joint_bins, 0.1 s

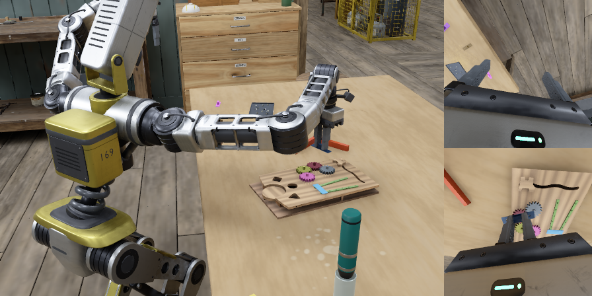R joints 119 80 -108 90 -85 101 -151, 398 -480 99, 0 1 -100, -33 -95 -1, 17. L joints 131 33 -106 56 -65 115 -156, 492 282 312, 1 0 -100, -1 100 0, 110. Torso joints 229. Base. Camera -767 -951 691, 73 52 -43, 56 -82 -4

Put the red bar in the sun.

128 136 130 123 122 130 122 29 128 128 128 128 128 128 128 255 128 128 128 128
